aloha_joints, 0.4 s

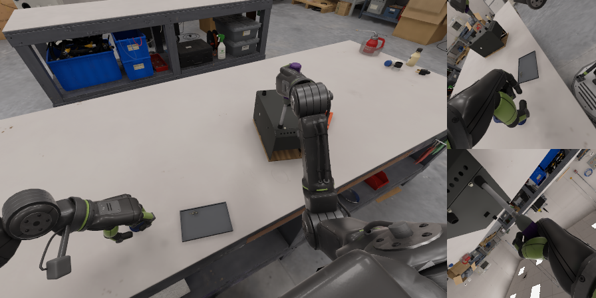R joints 23 21 17 118 -3 -72 -85, 516 -506 297, 38 -92 -10, 88 39 -27, 0, tips 35 64 103, 20 39 66, 5 37 67, -9 32 64, -23 35 64. L joints 53 45 -66 116 80 -61 -23, 376 62 94, 0 -4 -100, -10 99 -4, 6, tips 18 -32 107, 18 -62 108, 7 -44 74, -10 -40 66, -21 -39 60. Torso joints 396. Base. Head -26 46. Camera 94 -36 606, 62 -31 -72, -44 -90 0
[0.926, 0.783, -1.159, 2.025, 1.393, -1.059, -0.398, 0.06, 0.018, -0.032, 0.107, 0.018, -0.062, 0.108, 0.007, -0.044, 0.074, -0.010, -0.040, 0.066, -0.021, -0.039, 0.060, 0.403, 0.370, 0.294, 2.061, -0.061, -1.255, -1.479, 0.00, 0.035, 0.064, 0.103, 0.020, 0.039, 0.066, 0.005, 0.037, 0.067, -0.009, 0.032, 0.064, -0.023, 0.035, 0.064, 0.396, 0.000, 0.000, 0.000, -0.458, 0.802]

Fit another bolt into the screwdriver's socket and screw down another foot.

[0.926, 0.783, -1.159, 2.026, 1.393, -1.059, -0.398, 0.06, 0.018, -0.032, 0.107, 0.018, -0.062, 0.108, 0.006, -0.044, 0.074, -0.010, -0.040, 0.066, -0.021, -0.039, 0.059, 0.402, 0.374, 0.299, 2.057, -0.055, -1.253, -1.480, 0.00, 0.034, 0.065, 0.102, 0.021, 0.047, 0.057, 0.005, 0.046, 0.057, -0.011, 0.042, 0.051, -0.022, 0.039, 0.046, 0.396, 0.000, 0.000, 0.000, -0.456, 0.802]
